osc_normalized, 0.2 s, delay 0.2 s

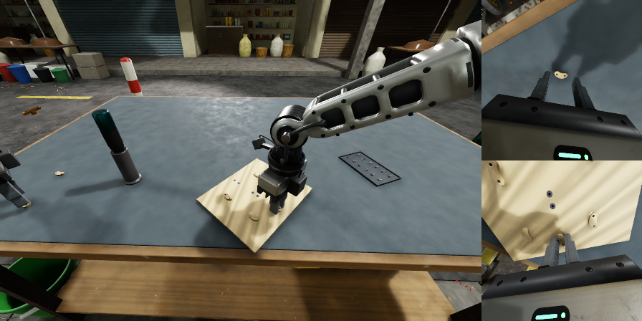R 413 -70 20, 0 0 -100, 76 -65 0, 13. L 403 565 30, 0 0 -100, 58 81 0, 42. Base. Camera 127 4 371, 79 4 -61, 5 -100 0

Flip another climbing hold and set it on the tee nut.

[-0.006, 0.000, 0.001, 0.000, 0.000, 0.000, 0.49, 0.000, 0.000, 0.000, 0.000, 0.000, 0.000, 0.23, 0.000, 0.000, 0.000]
